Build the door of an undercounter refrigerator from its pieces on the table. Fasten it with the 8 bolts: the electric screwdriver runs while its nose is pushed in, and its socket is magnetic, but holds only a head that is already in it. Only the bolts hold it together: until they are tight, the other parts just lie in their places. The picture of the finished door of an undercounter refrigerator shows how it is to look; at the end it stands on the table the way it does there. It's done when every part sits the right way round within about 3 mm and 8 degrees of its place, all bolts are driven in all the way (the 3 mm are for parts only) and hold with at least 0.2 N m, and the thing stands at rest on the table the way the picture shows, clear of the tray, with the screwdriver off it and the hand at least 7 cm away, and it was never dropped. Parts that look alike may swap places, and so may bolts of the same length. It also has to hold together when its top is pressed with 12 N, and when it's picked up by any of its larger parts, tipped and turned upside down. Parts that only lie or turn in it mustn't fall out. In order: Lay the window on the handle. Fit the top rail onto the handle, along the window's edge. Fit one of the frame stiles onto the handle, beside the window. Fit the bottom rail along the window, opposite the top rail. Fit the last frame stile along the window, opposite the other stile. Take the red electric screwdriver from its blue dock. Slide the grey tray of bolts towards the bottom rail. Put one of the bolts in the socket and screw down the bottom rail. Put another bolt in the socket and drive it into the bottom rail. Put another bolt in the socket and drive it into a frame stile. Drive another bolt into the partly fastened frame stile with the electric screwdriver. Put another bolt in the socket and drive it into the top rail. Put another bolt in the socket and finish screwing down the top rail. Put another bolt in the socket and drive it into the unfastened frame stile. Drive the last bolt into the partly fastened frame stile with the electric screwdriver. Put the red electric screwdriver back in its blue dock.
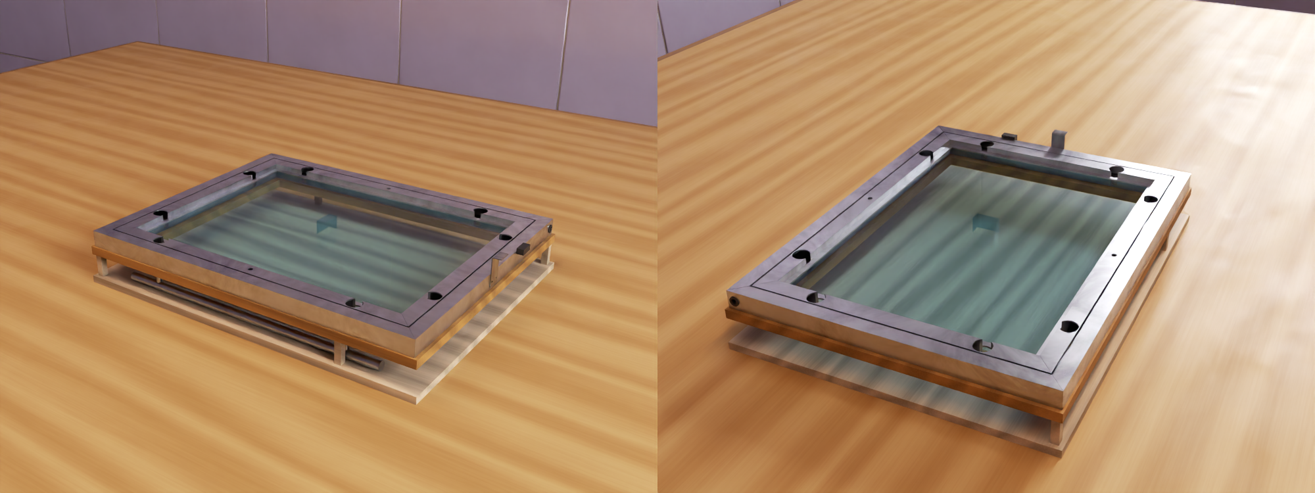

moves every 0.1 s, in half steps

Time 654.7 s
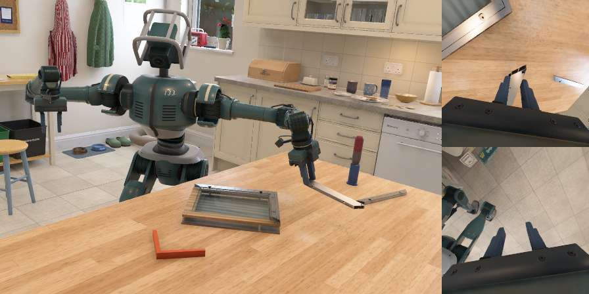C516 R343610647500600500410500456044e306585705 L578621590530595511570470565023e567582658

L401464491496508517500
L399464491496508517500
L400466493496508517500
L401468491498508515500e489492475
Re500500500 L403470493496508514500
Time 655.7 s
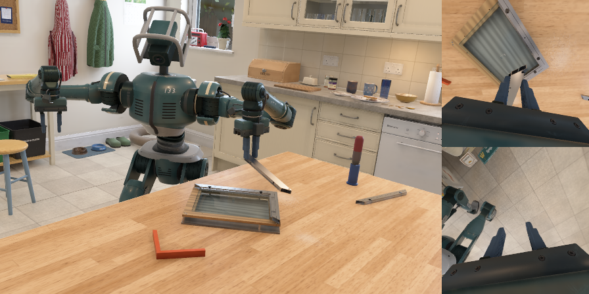C516 R343610647500600500410500456044e306584706 L526603587505600501583495555023e560578644

Re500510497 L441482494498504510500
L462486496
L483496499500502503500
hold
L500500500
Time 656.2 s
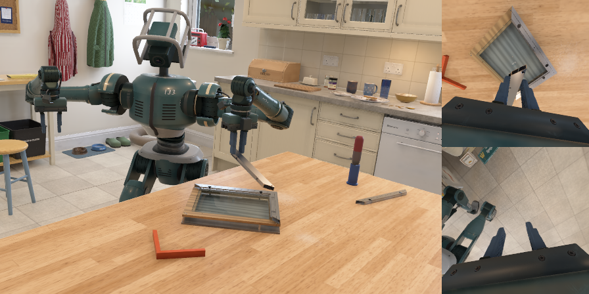C516 R343610647500600500410500456044e306585705 L516600586500600500585500553023e557578640

hold
L500500500
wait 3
B500500502
B500500509
B500500521
B500500534
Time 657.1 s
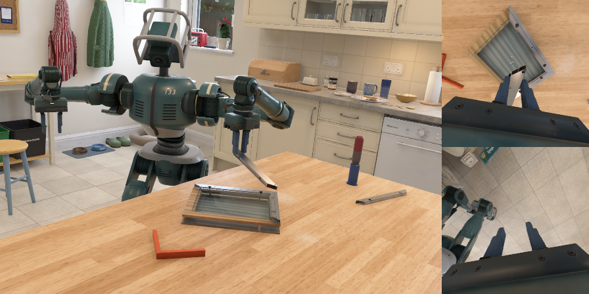C516 R345610644500600500411500454044e307585702 L520600589500600500583500555023e559578643

B500500545
B500500555
B500499564
B500499571
B500500576
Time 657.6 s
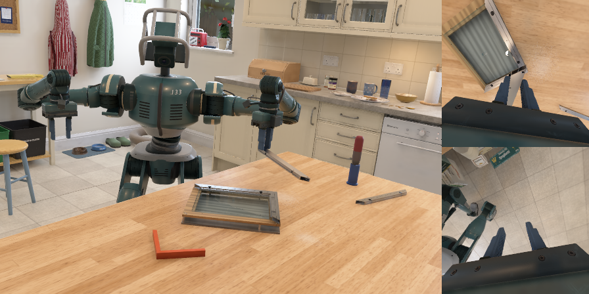C516 R361610625500600500423500436044e311585674 L543600607500600500570500571023e571578669

B500500578
B500500579
B499499578
B499500575
B500500568
